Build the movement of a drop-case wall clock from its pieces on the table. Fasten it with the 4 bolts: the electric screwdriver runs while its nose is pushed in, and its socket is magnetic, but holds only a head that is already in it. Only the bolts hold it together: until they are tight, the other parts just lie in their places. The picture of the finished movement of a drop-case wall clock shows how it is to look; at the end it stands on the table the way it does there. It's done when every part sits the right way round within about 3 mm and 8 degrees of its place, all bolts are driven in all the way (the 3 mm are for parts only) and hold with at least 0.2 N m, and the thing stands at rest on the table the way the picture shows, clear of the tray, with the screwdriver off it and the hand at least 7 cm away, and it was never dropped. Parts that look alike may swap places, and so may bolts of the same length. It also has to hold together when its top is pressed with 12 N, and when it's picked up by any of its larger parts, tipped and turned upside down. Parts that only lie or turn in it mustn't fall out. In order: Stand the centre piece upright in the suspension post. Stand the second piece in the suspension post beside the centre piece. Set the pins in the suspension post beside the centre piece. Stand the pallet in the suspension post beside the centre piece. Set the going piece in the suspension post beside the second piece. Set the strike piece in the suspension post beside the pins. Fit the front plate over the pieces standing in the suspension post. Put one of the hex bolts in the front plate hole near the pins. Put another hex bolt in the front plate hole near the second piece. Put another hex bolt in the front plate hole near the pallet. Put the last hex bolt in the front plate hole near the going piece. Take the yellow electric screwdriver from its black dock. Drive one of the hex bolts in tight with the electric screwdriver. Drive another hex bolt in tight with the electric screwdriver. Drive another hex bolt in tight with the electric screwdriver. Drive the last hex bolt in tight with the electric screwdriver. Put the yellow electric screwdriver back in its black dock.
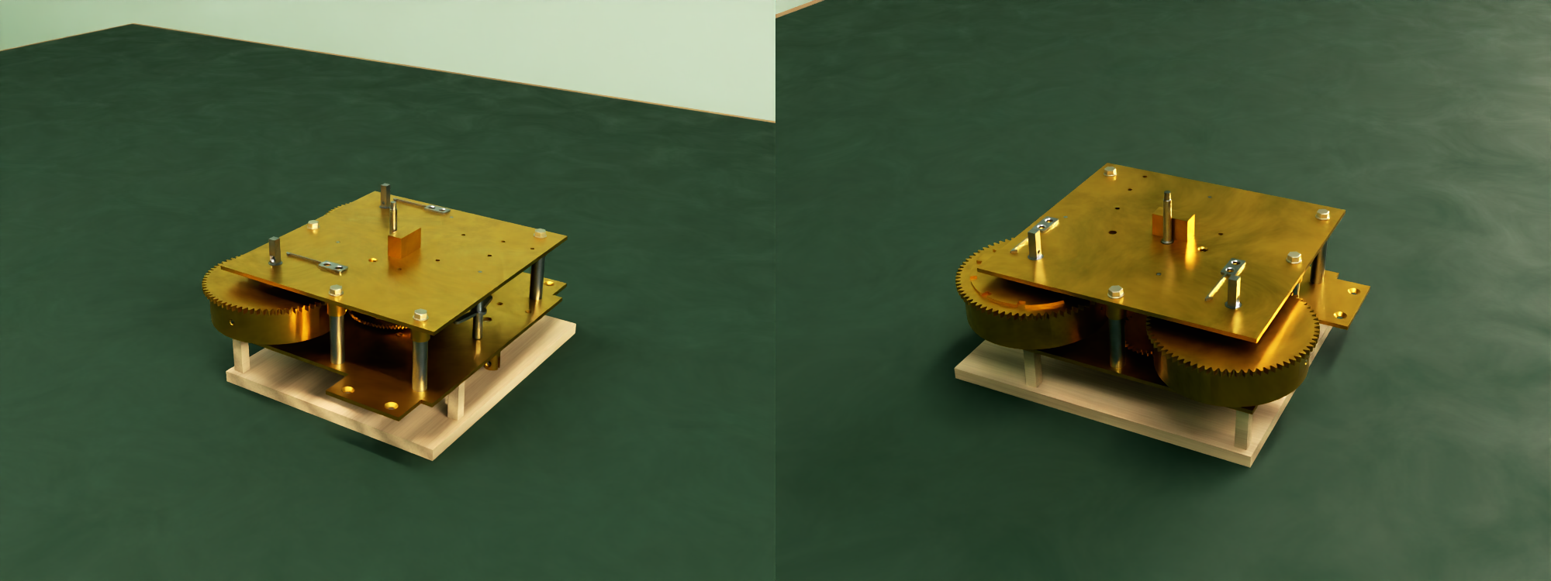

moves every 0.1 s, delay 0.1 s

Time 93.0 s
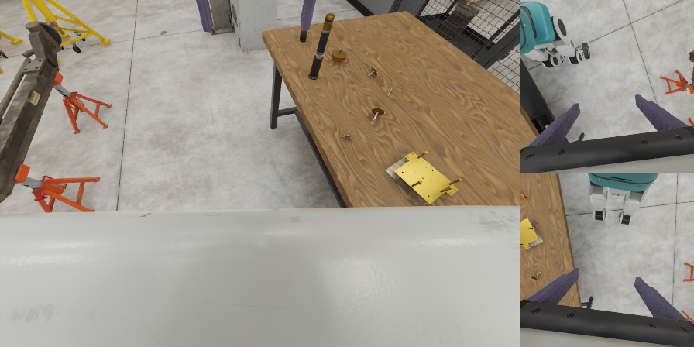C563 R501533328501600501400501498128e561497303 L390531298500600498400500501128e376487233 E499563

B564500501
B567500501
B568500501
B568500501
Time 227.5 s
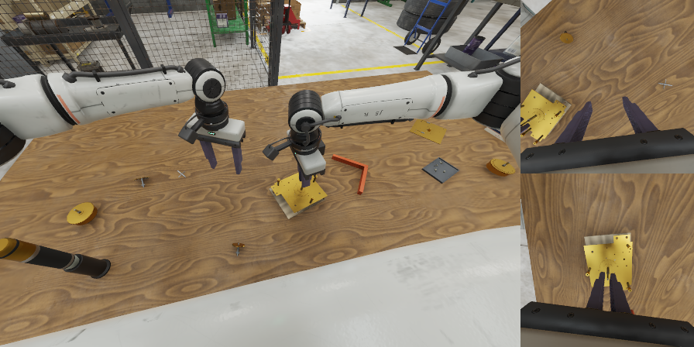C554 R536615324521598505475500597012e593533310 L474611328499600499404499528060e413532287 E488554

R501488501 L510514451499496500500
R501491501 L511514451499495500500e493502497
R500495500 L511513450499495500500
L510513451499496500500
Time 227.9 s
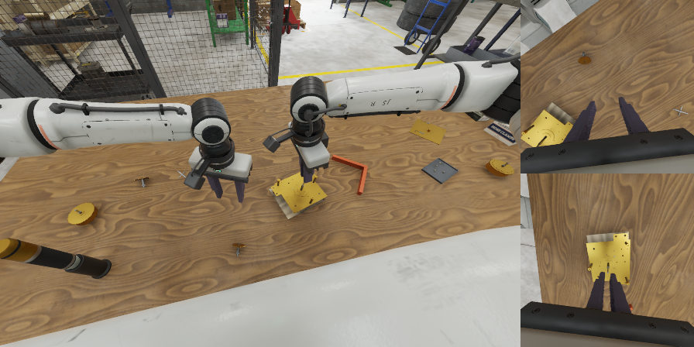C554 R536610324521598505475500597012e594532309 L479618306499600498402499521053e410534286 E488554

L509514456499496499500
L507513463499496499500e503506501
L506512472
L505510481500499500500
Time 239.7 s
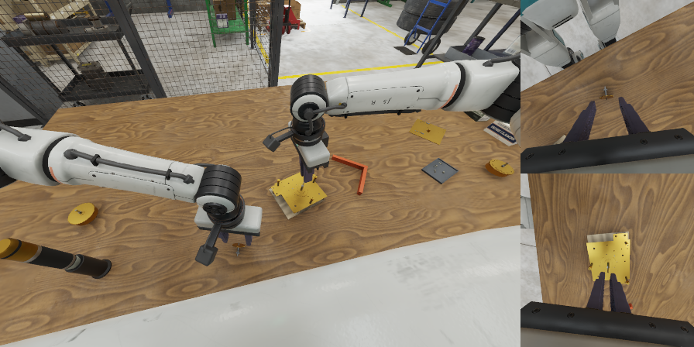C554 R536610324521598505475500597012e594532309 L484627284500600497401500515053e412539286 E488554

L501512499
L502516500500499500500
L502516500
L500514501
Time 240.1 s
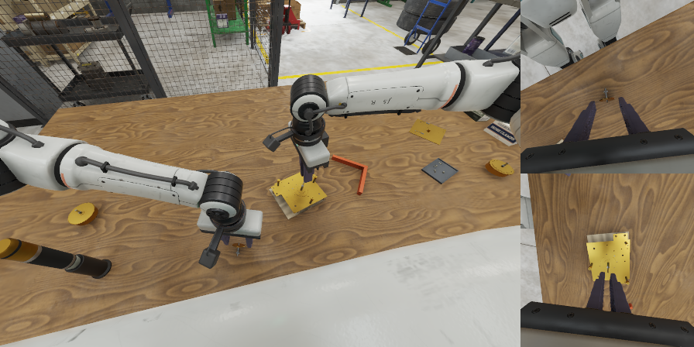C554 R536610324521598505475500597012e594532309 L484633283500600497401500514053e413543286 E488554

L500510501
L500505500
L500502500
L500501500
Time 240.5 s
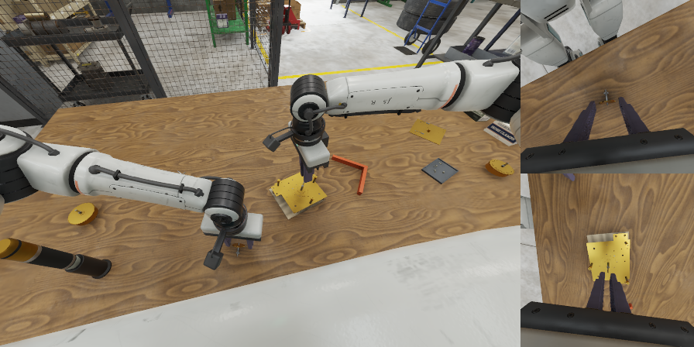C554 R536610324521598505475500597012e594532309 L484636284500600497401500514053e413545286 E488554

hold
L500500499500500500460
L500500500500500500460
L500500500500500500460
hold
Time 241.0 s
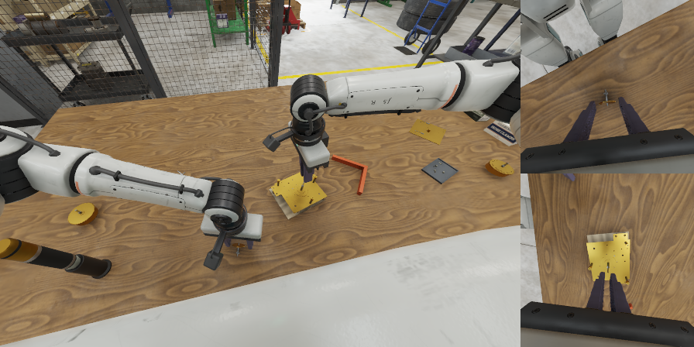C554 R536610324521598505475500597012e594532309 L484636284500600497401500514053e413545286 E488554

hold
L500500500500500500490
L500500500500500500490
L500500500500500500490
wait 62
R499499500500499501500 L500499500
R497499500500498503500 L499496500
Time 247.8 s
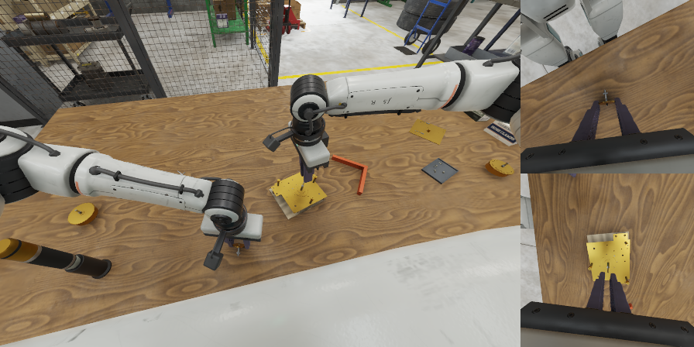C554 R536610324521598505475500597012e594532309 L484636284500600497401500514036e413545286 E488554

R495498500499495507532 L499492501
R492497499499491511500 L500487502500497498500
R489496498499487516500 L501484505499494496500
R484494497499484521500 L502481509496490494500
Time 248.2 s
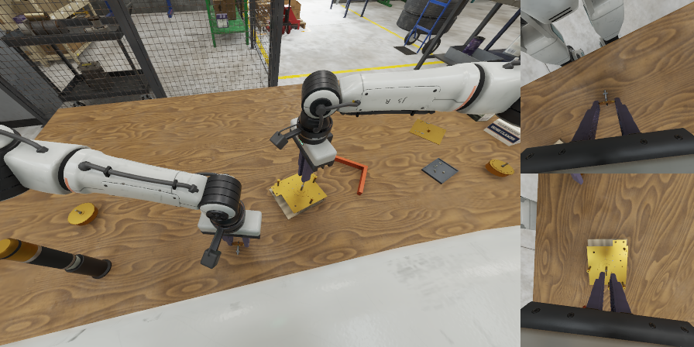C554 R533609324504600506463496593033e601533305 L484631285503600497401503509036e410543285 E488554

R482493497500481524500 L504481512494485491500e481494492
R481492496502480525500 L506483518492480488500
R480491496504480526500e531509471 L507483523490476486500
R480489496506480527500 L507483526488474485500
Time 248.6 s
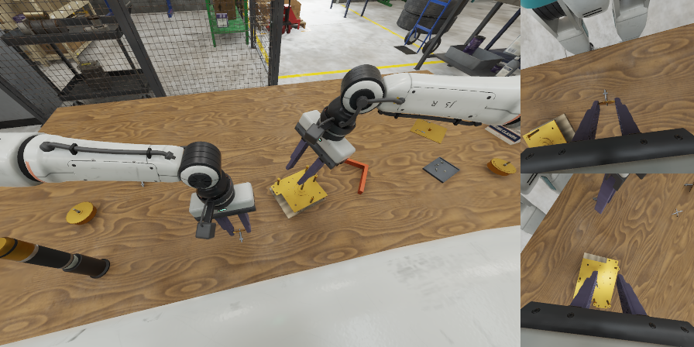C554 R525605323466594504442476578044e615537293 L487622292522597488404519479036e402541281 E488554

R481489496507481528500 L506484527486474484500
R482489497509482528500 L505484527484474485500
R482487498511484527500 L504482528483475486500
R483486497513485527500 L506482528481476486500
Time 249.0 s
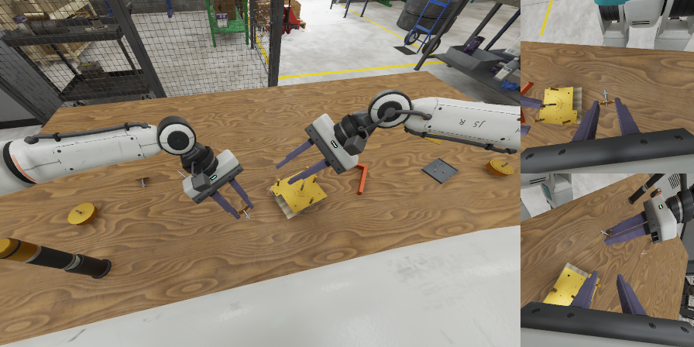C554 R517602322430572501441442556044e624542282 L490615304549585480426528439036e396547276 E488554

R483488496513487526500 L507482528479477487500
R483491497512490523500 L508483527478479488500
R484494499511492518500 L507483525480481489500
R486496501508494513500 L506485521482485491500
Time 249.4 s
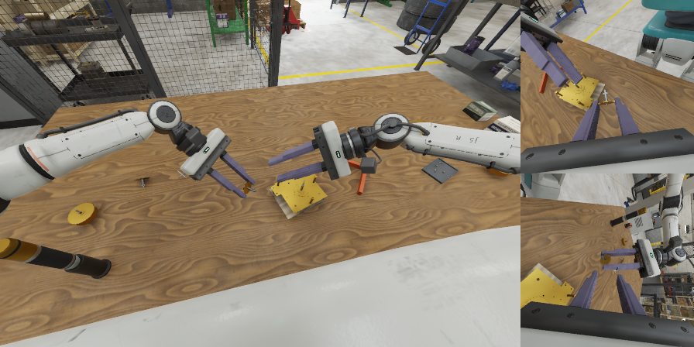C554 R509599322410544498458416535044e625548279 L493606317570566475455515412036e398553276 E488554

R488498502505496509500 L504488517486489493500
R491501501 L502493512490493495500
R494502500501500501500 L500496507495496497500
L500498503498498499500
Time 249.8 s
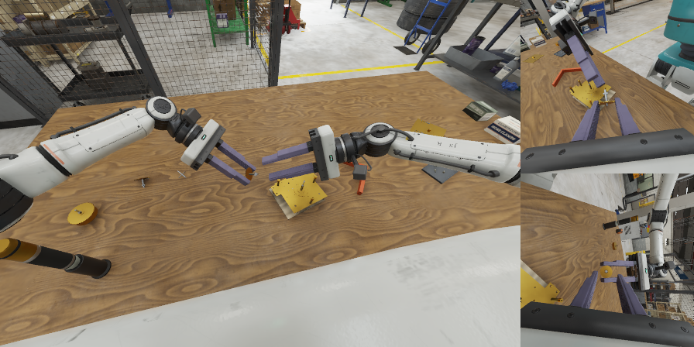C554 R505599323407537497464411529044e623552280 L494602323578556474466503406036e401556278 E488554

hold
hold
hold
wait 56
R500500500501499500500
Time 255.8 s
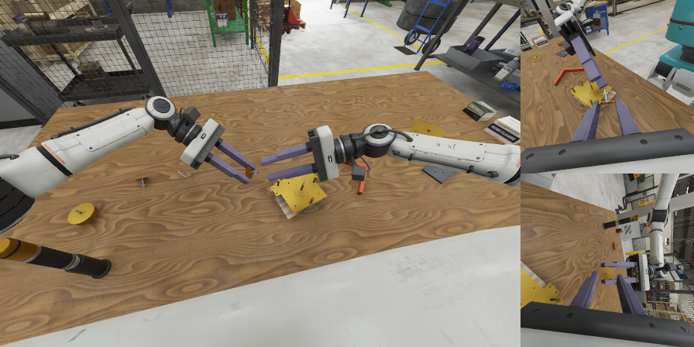C554 R505599323407537497464411529044e623552280 L494602323579556474467503406036e401556278 E488554

R499500501505497499500
R497500501511494497500
R496500500519490495500
R497500500525487493500e496493509
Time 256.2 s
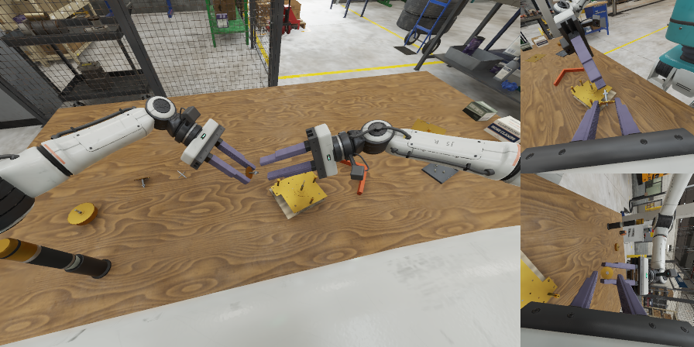C554 R504599324409542496458410510044e622552282 L494602323579556474467503406036e401556278 E488554

R498499500529485492500
R498499500529487492479
R497501499527494494500
R497502498523501498500
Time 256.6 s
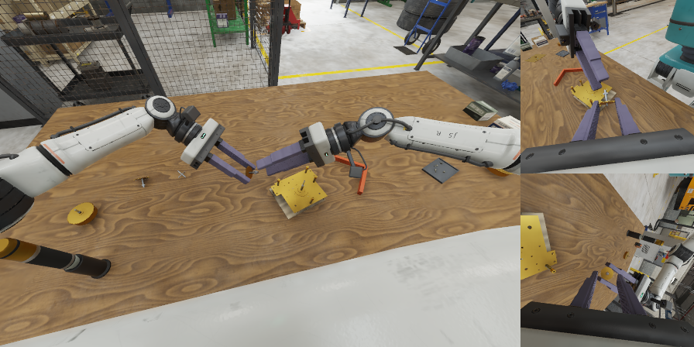C554 R503598325415553501450420465043e622549284 L494602323579556474467503406036e401556278 E488554

R496502499516506502500
R496504499509508503500
R496504500507508504500
R495503500506508505500
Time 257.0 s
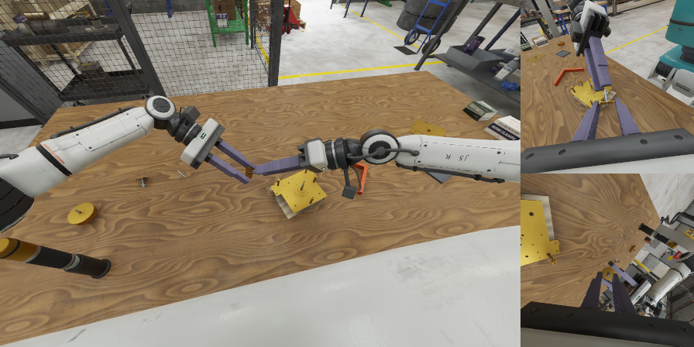C554 R501599325414548519449426456023e624548281 L494602323579556474467503406036e401556278 E488554

R493504500505506504500
R490505501504504503500e496513503
R490504502 Le499497501
R493502503500501500477
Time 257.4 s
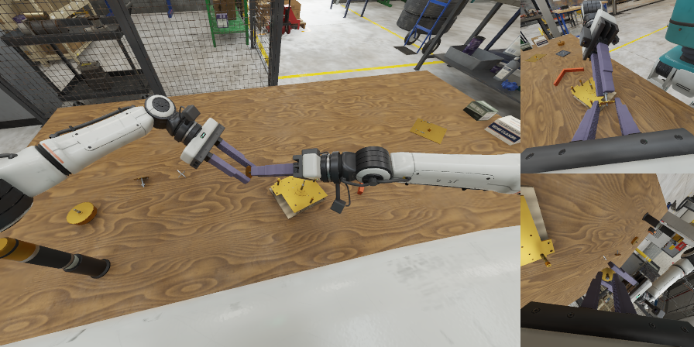C554 R497600324414542527450426456023e623551281 L494601323579556474467502406036e401555278 E488554

R498501502500501500500
hold
hold
hold
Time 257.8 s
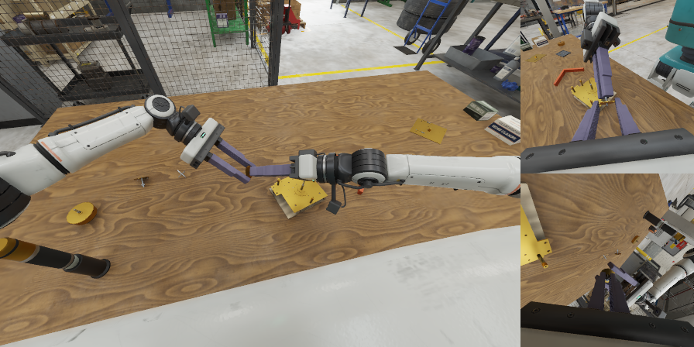C554 R497600325414542528450426456009e622553282 L494601323579556474467503406036e401554278 E488554

R500500501
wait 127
L501500499500500500514
hold
hold
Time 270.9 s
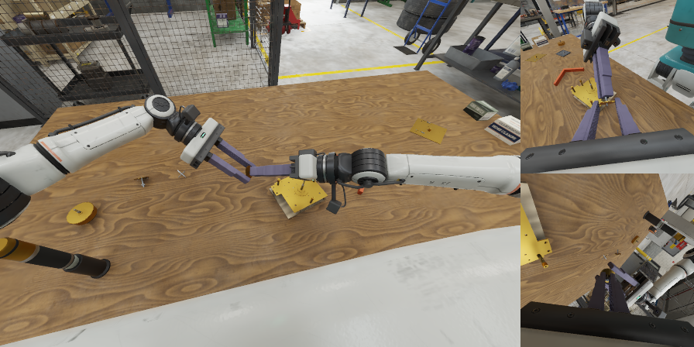C554 R497600325414542528450426456009e622552282 L494601323579556474467502406046e401554278 E488554

hold
hold
L499500501
hold
L498498501
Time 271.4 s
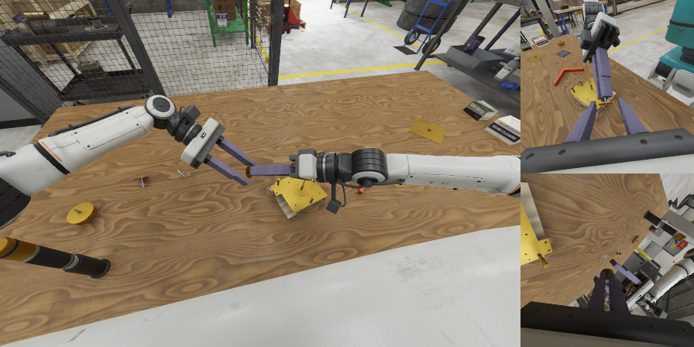C554 R497600325414542528449426456009e622553282 L494601323579556474467502406050e401554278 E488554

L496497501
L493495503
L490494504
R500496500 L489493504
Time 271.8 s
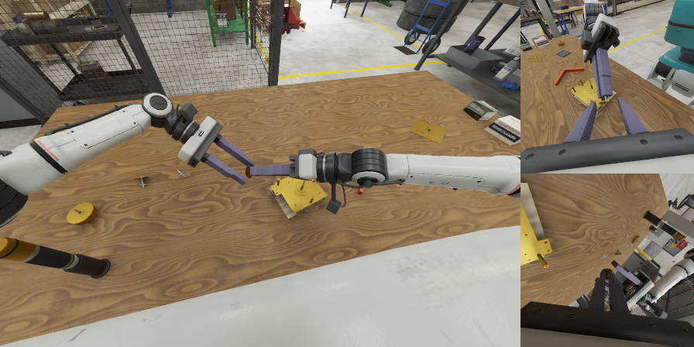C554 R497600325414542528449426456009e622553282 L492600324579556474467503406050e400553278 E488554

R500491500 L490493504
R500484500 L492495503
R501479500498501500500 L495499503500500500540
R503476501494503500500 L499503502500500500540
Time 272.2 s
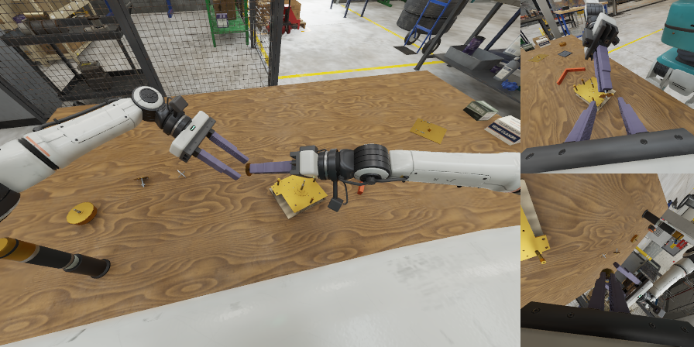C554 R497595325414542528449426456009e623550282 L488597325579556474467502406050e399552277 E488554

R505476501489506500500 L503505500500500500540
R507481500484508500500 L505507499500500500540
R508488499479511500500 L505506499500500500540
R510494500475514500500 L503504500500500500540
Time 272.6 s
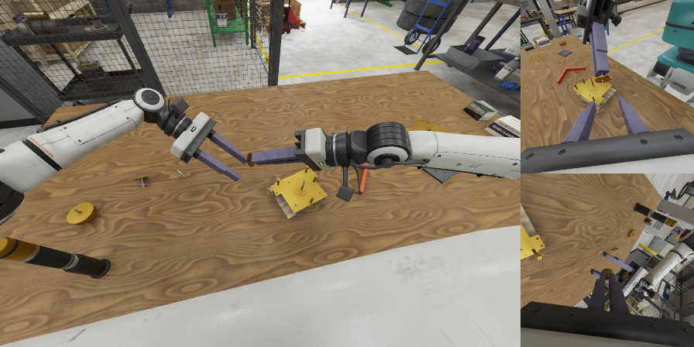C554 R500587325417548528446419477009e624545281 L489600326579556474467502406075e401554278 E488554

R511499501472517500500 L501502500500500500524
R511502500472518500500
R512502500472519499500
R513502500473520499500e499493503
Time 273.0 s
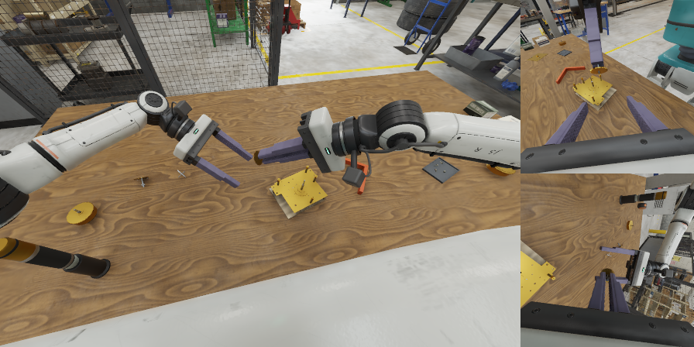C554 R505586323424560526446420526009e625544281 L489600326579556474467503406107e401554278 E488554

R513502500474521499500
R514502501474522499500
R514503500474522499500
R513503500476523498500
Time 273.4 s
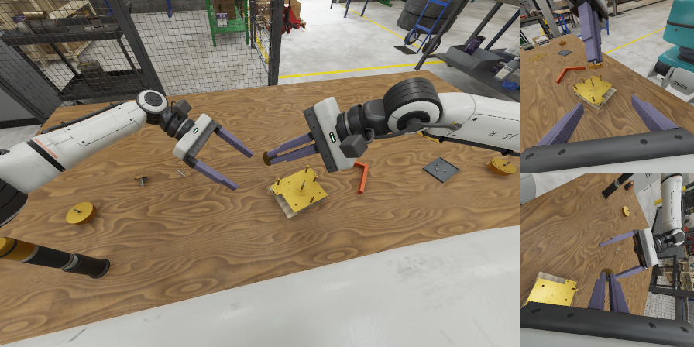C554 R510586322433571523461441571009e624541282 L489600326579556474467503406110e401554278 E488554

R513502500477524497500
R513502501477525498500
R514502501478526498500
R514502500479527497500
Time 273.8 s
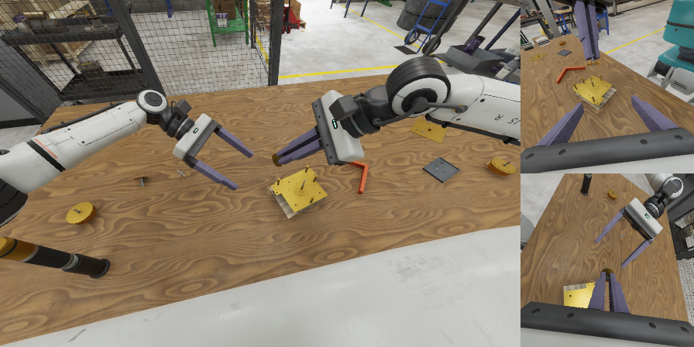C554 R515586321443580519492472596009e623540285 L489600326579556474467503406110e401554278 E488554

R514502499480528496500
R513501499481528496500
R512500500482528496500e494493508
R513501501483529496500
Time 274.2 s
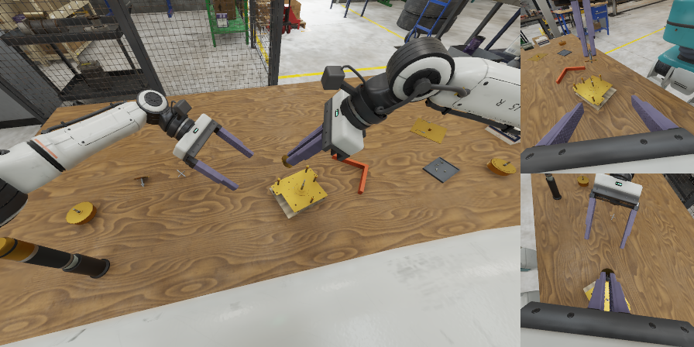C554 R520586321455588515532500595009e620538288 L489600326579556474467502406110e401553278 E488554

R513502500484530495500
R514502500486530495500
R514501500487530495500
R514501500487531495500
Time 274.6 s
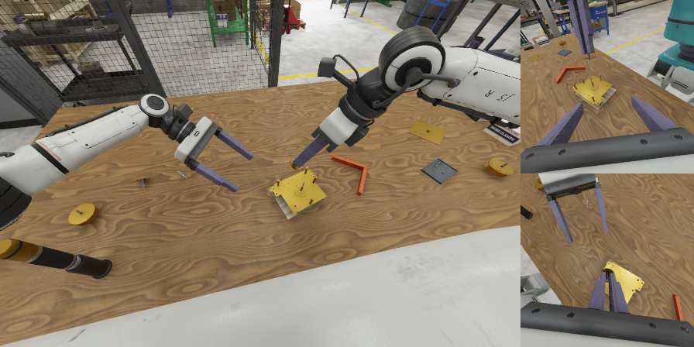C554 R525588321467594511571516569009e618538291 L489602325579556474467502406110e401555278 E488554

R513500500488532494500
R513499500489532493500e492492509
R514500499490532493500 Le499501501
R514500500492532493500e494494507
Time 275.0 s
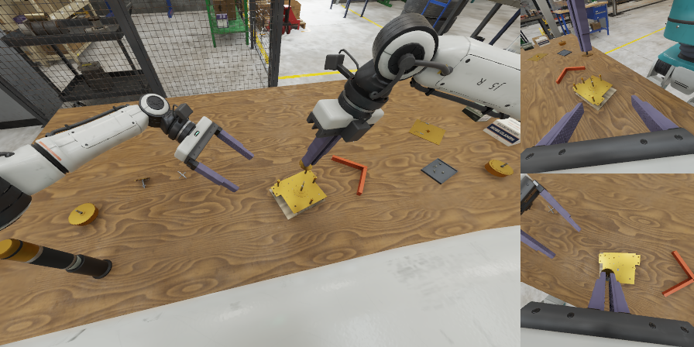C554 R530589322480598507595517525009e615538294 L489603326579556474467503406110e401556278 E488554

R514501500493532493500 L500500500
R513502500494530493500
R512509499495528493500
R509516500496523494500
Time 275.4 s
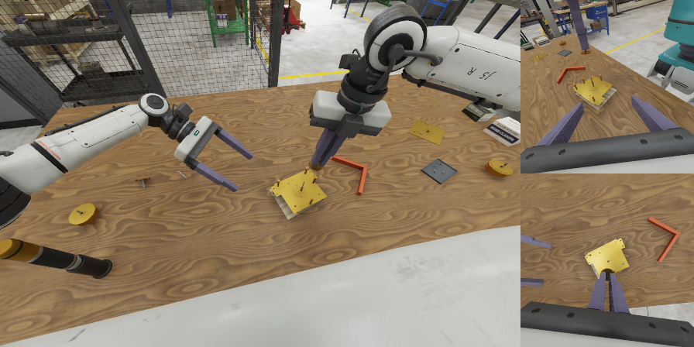C554 R535589324493600503597507477009e612535297 L489602326579556474467503406110e401555278 E488554

R507524500497518496500
R505533499498512497500
R503540498500506498500
R501541498
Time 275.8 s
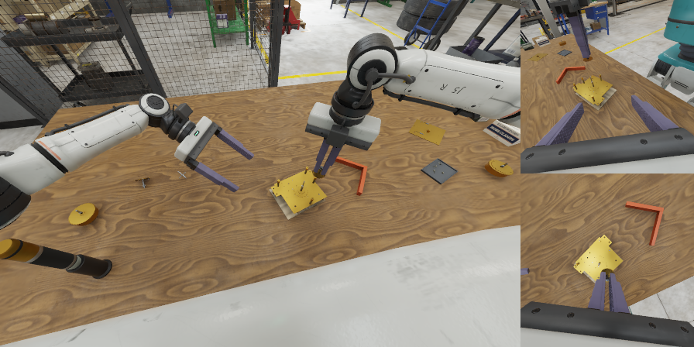C554 R538602324500600499589500454009e611540297 L489602326579556474467503406110e401555278 E488554

R500539499e501511498
R500533500500500501500
R501527500
R501520501
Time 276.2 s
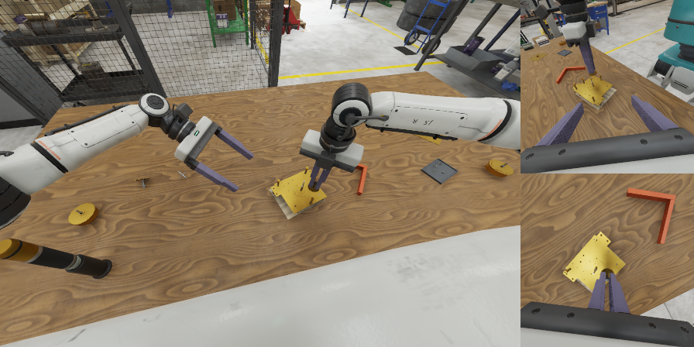C554 R538617323500600500589500454009e611545297 L489602326579556474467502406110e401554278 E488554

R501515502
R500510502
R499506501
hold
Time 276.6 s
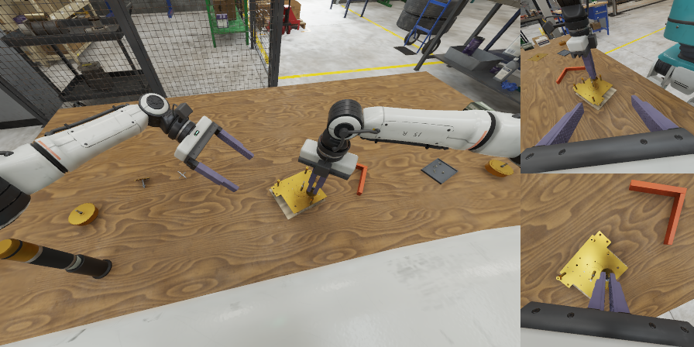C554 R539624324499600500589500454009e611547297 L489602326579556474467503406110e401554278 E488554

hold
hold
hold
hold
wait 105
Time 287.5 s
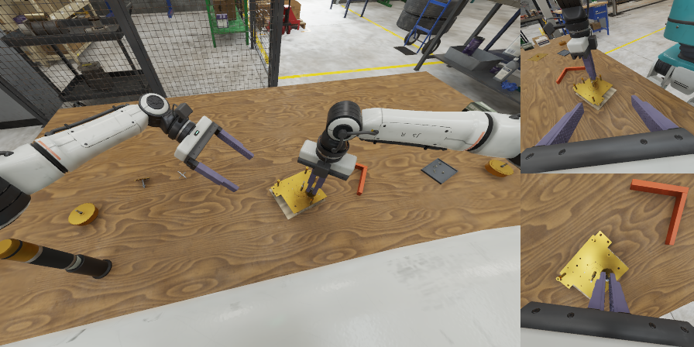C554 R538624324499600500589501454009e611547297 L489602326579556474467502406110e401554278 E488554

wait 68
R500501500
R499501499
R498502498
R497503497
R497503497500500501500
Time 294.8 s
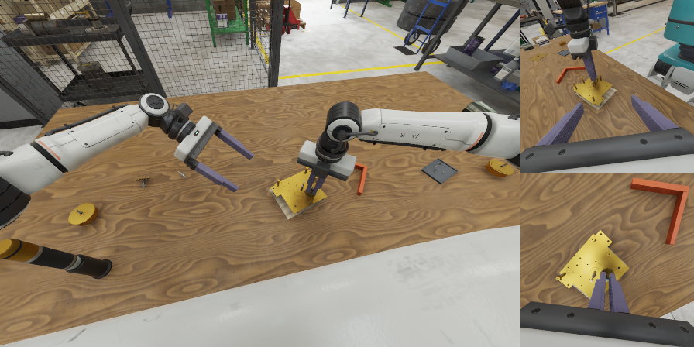C554 R538625324499600500589501454009e610547297 L489602326579556474467503406110e401554278 E488554

R497503497
R498502497
hold
R499502499
